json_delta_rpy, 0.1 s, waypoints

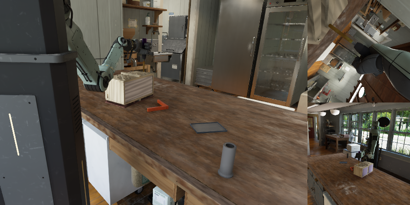R 779 -364 315, 10 -99 -7, 99 10 -6, 0, tips 44 76 123, 27 50 77, 7 48 77, -13 45 71. Base. Camera -622 -312 425, 95 -3 -32, -3 -100 2

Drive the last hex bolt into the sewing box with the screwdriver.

{"arm": {"position": {"x": 0.0, "y": -0.1, "z": -0.9}, "rotation": {"roll": -1.2, "pitch": 0.2, "yaw": -0.5}, "thumb": {"thumb_x": -0.8, "thumb_y": 3.0, "thumb_z": -2.4}, "index": {"index_x": 1.0, "index_y": 6.9, "index_z": -6.5}, "middle": {"middle_x": -0.3, "middle_y": 2.2, "middle_z": -2.7}, "ring": {"ring_x": -1.0, "ring_y": 1.0, "ring_z": -2.0}}}
